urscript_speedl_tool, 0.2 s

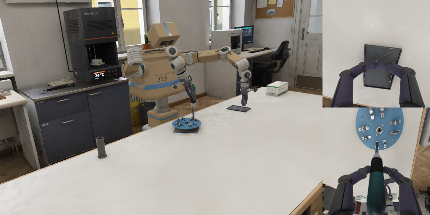R 163 446 1538, 37 92 13, -33 0 94, 24, tips 0 -19 145, 0 21 146. L 567 614 1819, 3 100 4, -53 5 -85, 0, tips 0 7 129, 0 -6 130. Base. Camera 643, -2 31 95, 100 7 0

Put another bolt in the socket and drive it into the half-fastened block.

speedl(in_tool([-0.042, 0.006, -0.069, 0.00, 0.00, 0.00]), a=5) # right
rq_move(237) # right
set_thumb([0.000, 0.000, 0.000]) # right
set_index([0.000, 0.000, 0.000]) # right
speedl(in_tool([-0.025, 0.048, -0.042, -0.25, -0.02, -0.77]), a=5) # left
rq_move(255) # left
set_thumb([0.000, 0.000, 0.000]) # left
set_index([0.000, 0.000, 0.000]) # left
set_base([0.000, 0.000, 0.00])
